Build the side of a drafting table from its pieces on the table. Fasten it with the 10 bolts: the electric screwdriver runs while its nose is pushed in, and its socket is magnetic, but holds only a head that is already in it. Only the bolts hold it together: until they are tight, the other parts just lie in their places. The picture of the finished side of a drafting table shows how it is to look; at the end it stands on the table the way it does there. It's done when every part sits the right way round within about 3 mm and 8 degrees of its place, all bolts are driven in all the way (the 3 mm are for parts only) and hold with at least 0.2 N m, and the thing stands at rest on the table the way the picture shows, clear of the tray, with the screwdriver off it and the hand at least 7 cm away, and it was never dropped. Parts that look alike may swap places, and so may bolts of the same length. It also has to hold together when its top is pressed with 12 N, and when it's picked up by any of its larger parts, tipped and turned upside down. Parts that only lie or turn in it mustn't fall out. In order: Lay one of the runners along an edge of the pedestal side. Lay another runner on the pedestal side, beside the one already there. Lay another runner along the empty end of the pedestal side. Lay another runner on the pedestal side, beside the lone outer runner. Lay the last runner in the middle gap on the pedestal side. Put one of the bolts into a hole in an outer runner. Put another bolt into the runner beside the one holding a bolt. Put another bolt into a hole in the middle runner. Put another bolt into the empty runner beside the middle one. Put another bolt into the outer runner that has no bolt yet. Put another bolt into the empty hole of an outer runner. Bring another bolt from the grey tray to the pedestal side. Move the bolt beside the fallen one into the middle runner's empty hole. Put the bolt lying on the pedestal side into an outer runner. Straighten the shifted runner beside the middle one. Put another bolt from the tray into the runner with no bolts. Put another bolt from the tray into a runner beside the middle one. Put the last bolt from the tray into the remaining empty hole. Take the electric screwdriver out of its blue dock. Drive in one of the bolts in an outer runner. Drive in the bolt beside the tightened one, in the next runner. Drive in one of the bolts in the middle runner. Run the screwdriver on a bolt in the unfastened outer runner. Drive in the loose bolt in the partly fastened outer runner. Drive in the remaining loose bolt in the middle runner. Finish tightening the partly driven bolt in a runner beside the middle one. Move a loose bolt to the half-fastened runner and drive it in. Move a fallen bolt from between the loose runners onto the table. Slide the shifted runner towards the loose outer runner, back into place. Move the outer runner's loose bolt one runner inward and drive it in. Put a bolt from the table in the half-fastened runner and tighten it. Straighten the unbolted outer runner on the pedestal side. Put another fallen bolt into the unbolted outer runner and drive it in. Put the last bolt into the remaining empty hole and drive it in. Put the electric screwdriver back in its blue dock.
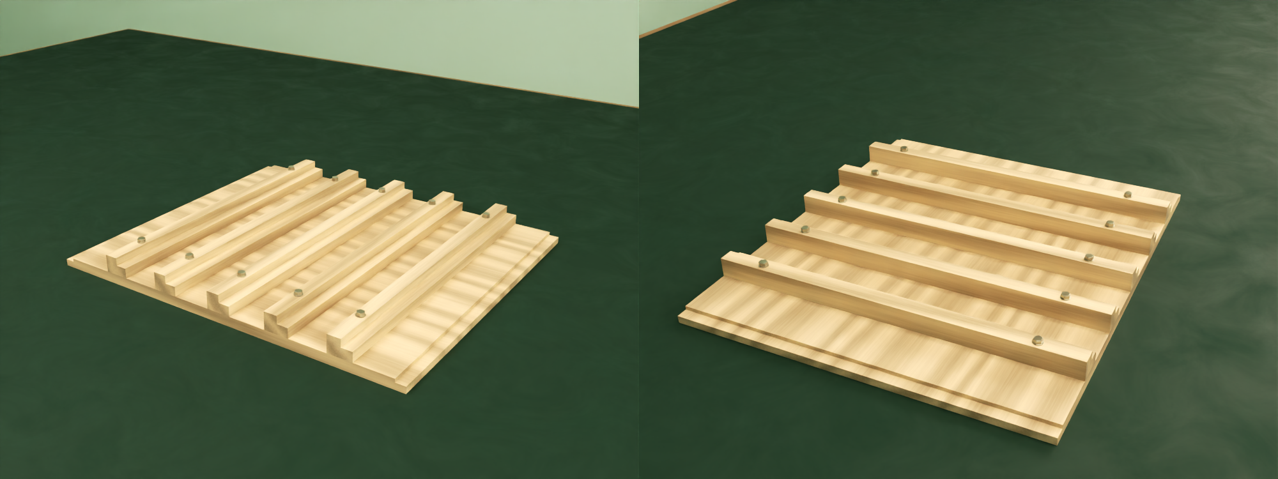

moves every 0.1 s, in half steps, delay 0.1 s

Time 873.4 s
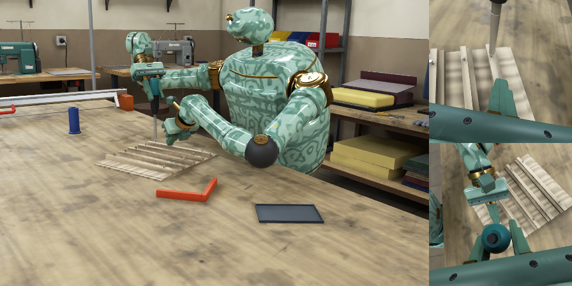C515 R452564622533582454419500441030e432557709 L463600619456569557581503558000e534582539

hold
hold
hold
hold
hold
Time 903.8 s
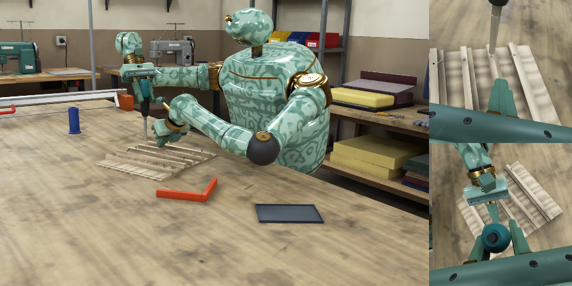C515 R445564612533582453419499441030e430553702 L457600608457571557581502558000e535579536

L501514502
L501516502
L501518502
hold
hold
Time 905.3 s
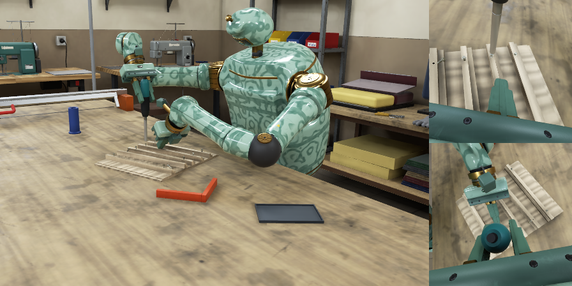C515 R445564612533582453419499441030e430553702 L457600608456569557581503558000e535580536

hold
hold
hold
hold
hold
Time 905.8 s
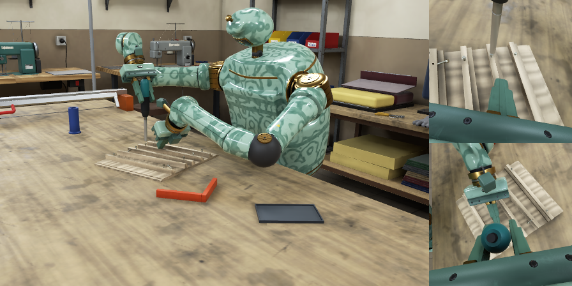C515 R445564612533582453419499441030e430553702 L457600608456569557581503558000e535580536

hold
hold
hold
hold
hold
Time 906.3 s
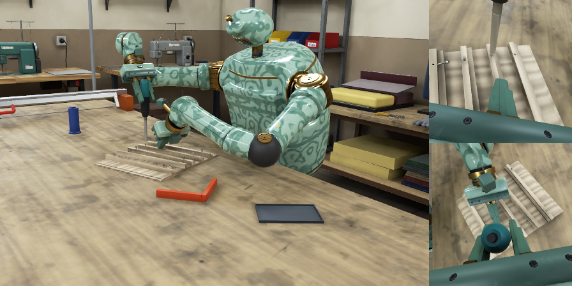C515 R445564612533582453419499441030e430553701 L457600608456569557581503558000e535580536

hold
hold
hold
hold
hold
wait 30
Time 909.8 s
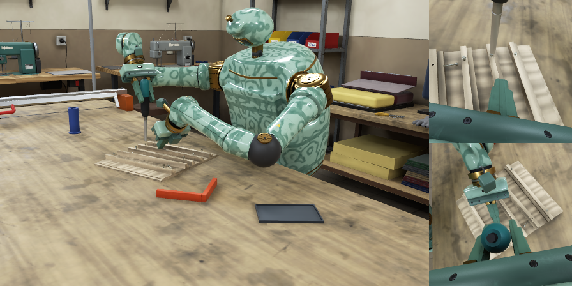C515 R445564612533582453419499441030e430553702 L457600608456569557581503558000e535580536

hold
hold
hold
hold
hold
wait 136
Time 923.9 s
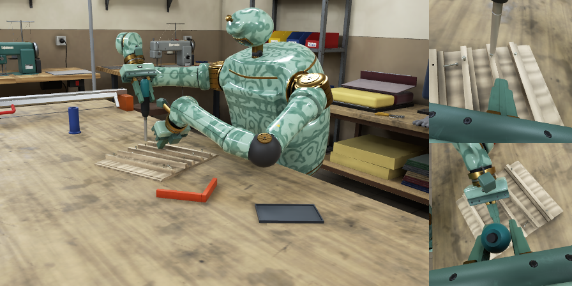C515 R445564612533582453419499441030e430553701 L457600608456569557581503558000e535580536

hold
hold
hold
hold
hold
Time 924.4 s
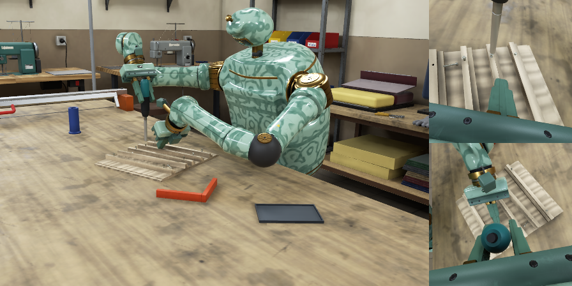C515 R445564612533582453419499441030e430553702 L457600608456569557581503558000e535580536

hold
hold
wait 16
R500500500
R500502500
R500506500
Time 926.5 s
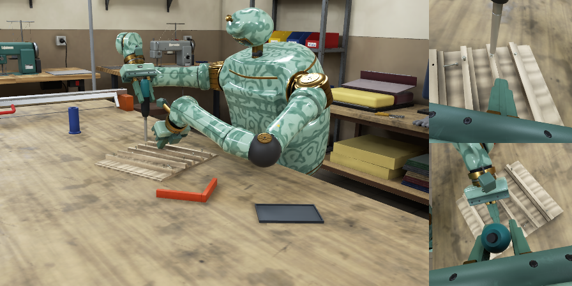C515 R446564612533582453419499441030e430553702 L457600608456569557581503558000e535580536

R498508501
R498508501
R499506498
R499506498
R500508500
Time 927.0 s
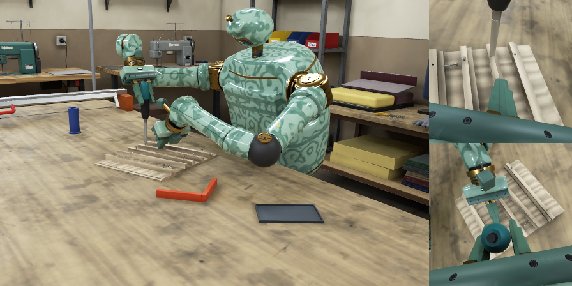C515 R445566612533582453419499441030e430554702 L457600608456569557581503558000e535580536

hold
hold
R499506498
hold
hold
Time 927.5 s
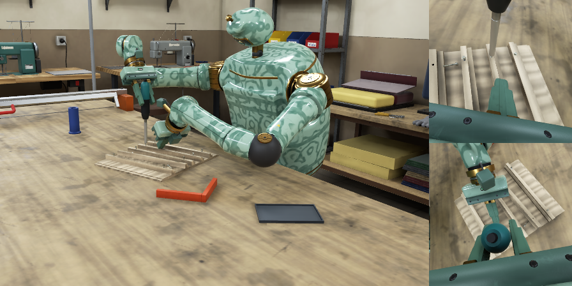C515 R445566612533582453419499441030e430554702 L457600608456569557581503558000e535580536

R500506500
hold
hold
hold
hold
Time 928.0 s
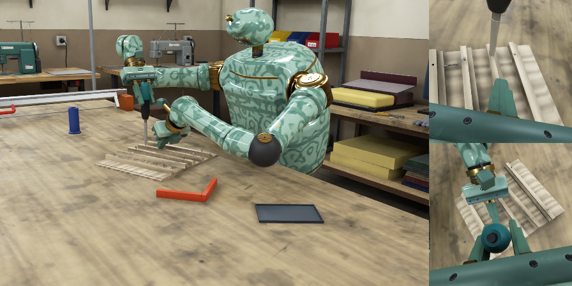C515 R445566612533582453419499441030e430554702 L457600608456569557581503558000e535580536

R499508498
hold
R500506500
hold
hold
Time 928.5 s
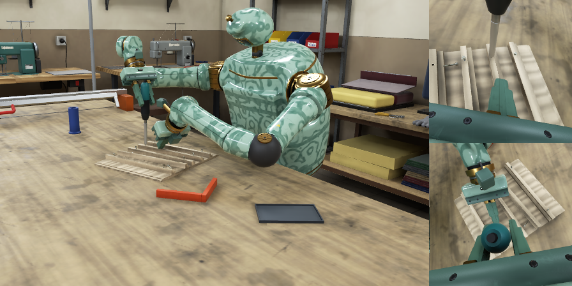C515 R445567612533582453419499441030e430554702 L457600608456569557581503558000e535580536

R500506500
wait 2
R499506498
hold
R500506500
hold
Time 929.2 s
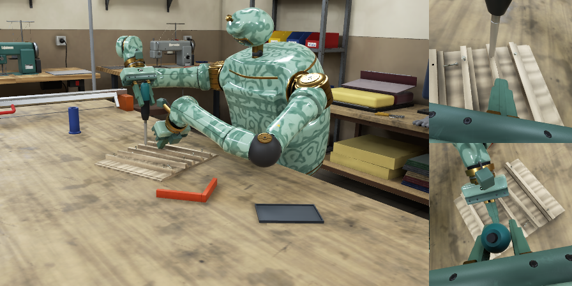C515 R445567612533582453419499441030e430554702 L457600608456569557581503558000e535580536

hold
Re502488506
hold
hold
hold
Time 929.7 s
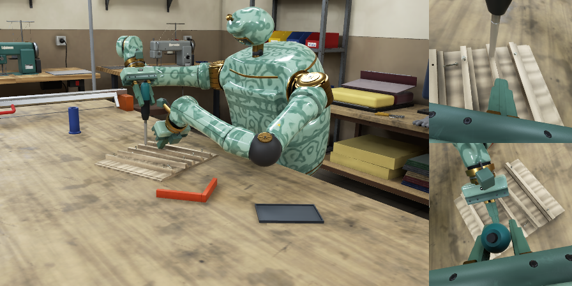C515 R446567612533582453419499441030e431553703 L457600608456569557581503558000e535580536

hold
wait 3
R500508500
hold
hold
hold
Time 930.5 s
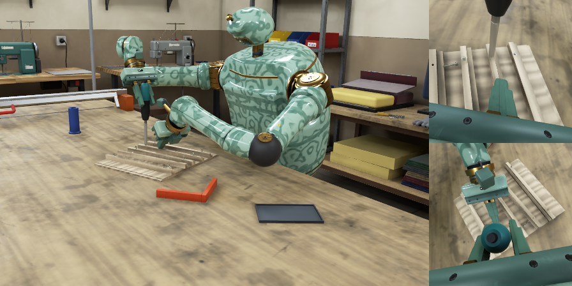C515 R446567612533582453419499441030e431553703 L457600608456569557581503558000e535580536

hold
R497508499
hold
hold
hold
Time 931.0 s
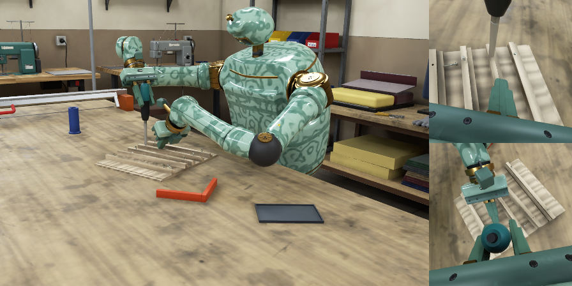C515 R445567612533582453419499441030e431553703 L457600608456569557581503558000e535580536

R500506500
hold
hold
hold
hold
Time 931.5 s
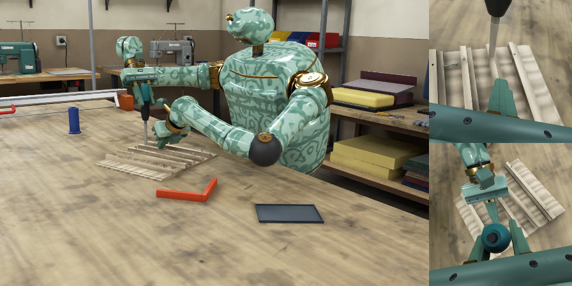C515 R445567612533582453419499441030e431553703 L457600608456569557581503558000e535580536

hold
hold
hold
hold
hold
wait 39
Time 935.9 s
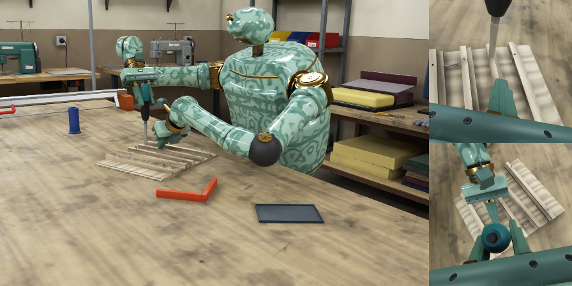C515 R445567612533582453419499441030e431553703 L457600608456569557581503558000e535580536

hold
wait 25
R500508500
hold
hold
hold
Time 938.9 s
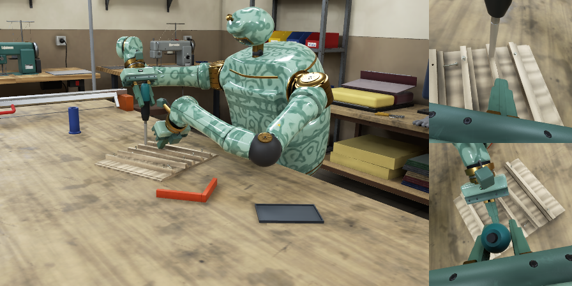C515 R445567612533582453419499441030e431553704 L457600608456569557581503558000e535580536

R499508498
hold
R500508500
hold
hold
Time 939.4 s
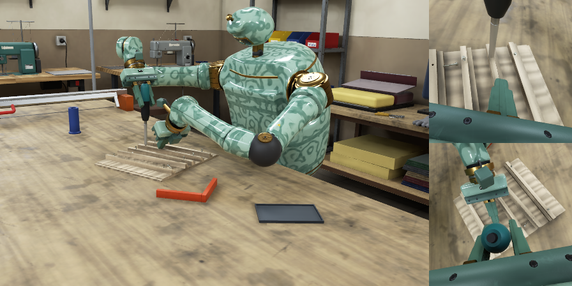C515 R445568612533582453419499441030e431553703 L457600608456569557581503558000e535580536

hold
hold
R500508500
hold
hold
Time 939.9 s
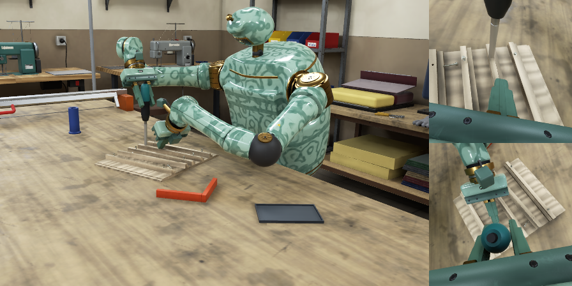C515 R446568612533582453419499441030e431553704 L457600608456569557581503558000e535580536

hold
hold
R499508498
hold
hold
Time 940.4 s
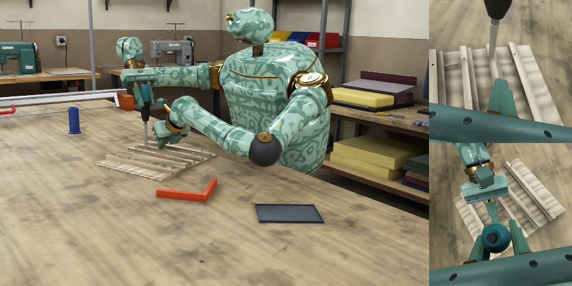C515 R445568612533582453419499441030e431553704 L457600608456569557581503558000e535580536

hold
hold
R500508500
hold
hold
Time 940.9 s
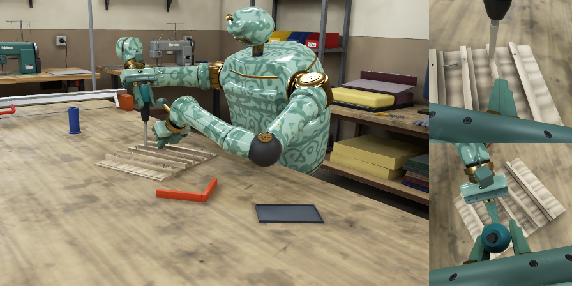C515 R445568612533582453419499441030e431553704 L457600608456569557581503558000e535580536

hold
hold
hold
R500508500
hold
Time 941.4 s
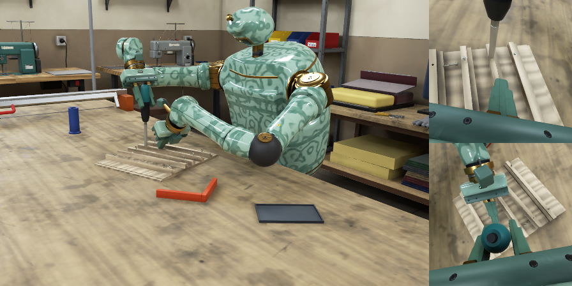C515 R445568612533582453419499441030e431553704 L457600608456569557581503558000e535580536

hold
hold
hold
hold
hold
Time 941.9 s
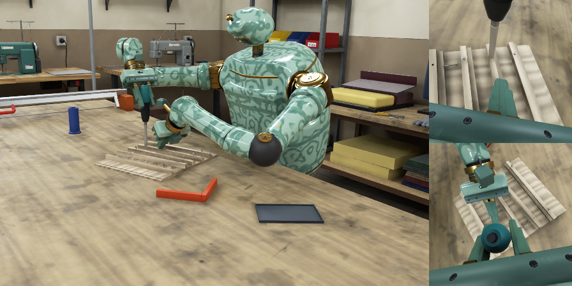C515 R445568612533582453419499441030e431554704 L457600608456569557581503558000e535580536

hold
hold
Re499494503
hold
R500500500
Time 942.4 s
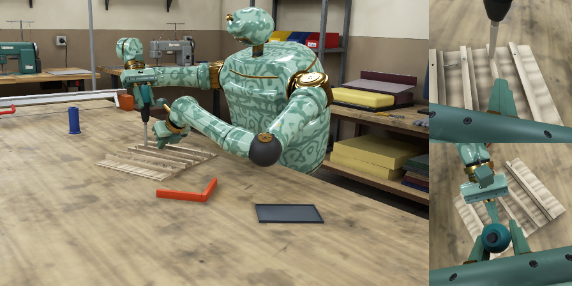C515 R445568612533582453419499441030e431553704 L457600608456569557581503558000e535580536

R500490500
R500480500
R499470498 L501514502
R494468492 L501508502
R487474480 L499500498
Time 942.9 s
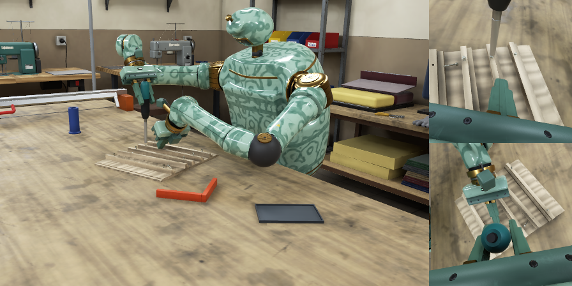C515 R445565612533582453419499441030e430551703 L457600608456569557581503558000e535580536

R477484462 L498488494
R473494453 L492480484
R477502458 L478482464
R484506472 L470494452
R492510488 L473506456
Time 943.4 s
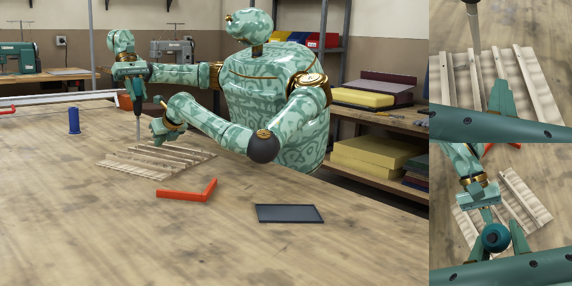C515 R440562603533582454419500441030e430547694 L454598604457571557581502558000e534577535

R499510498 L482512469
R501508502 L492514484
L499514496
L503514501
L503512501
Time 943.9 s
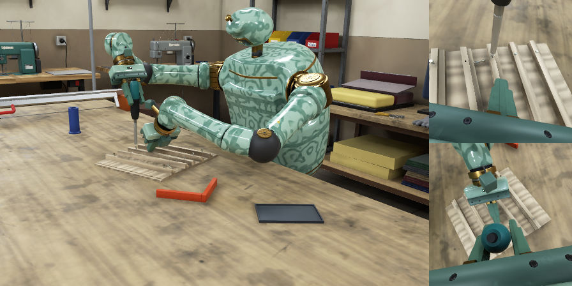C515 R439564601533582454419499441030e430548693 L450600597457571557581502558000e535577535

L501516502
R500500500
hold
hold
L503516501
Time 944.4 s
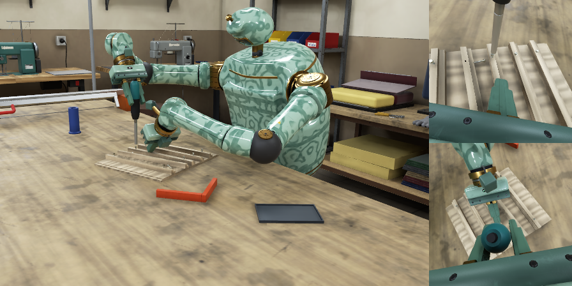C515 R439564601533582453419499441030e430548693 L450600597456570557581503558000e535578535

hold
hold
hold
hold
hold
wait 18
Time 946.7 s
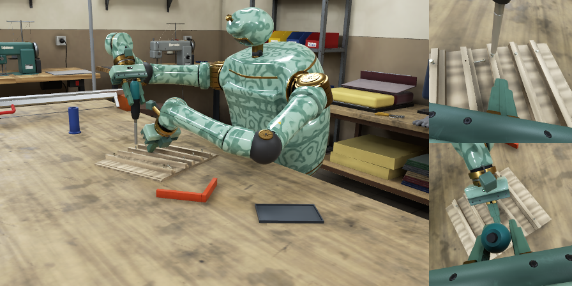C515 R439564601533582453419499441030e430548693 L450600597456569557581503558000e535578535

hold
hold
hold
hold
hold
